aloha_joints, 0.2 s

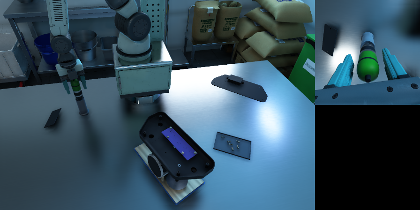R joints 65 27 -6 143 11 10 -99, 98 -305 914, -1 0 -100, -31 95 0, 60. Camera 883 -114 1517, -70 16 -69, 20 98 2
[1.130, 0.472, -0.102, 2.494, 0.186, 0.183, -1.721, 0.64]

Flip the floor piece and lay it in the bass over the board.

[1.100, 0.413, -0.134, 2.490, 0.169, 0.248, -1.705, 0.64]
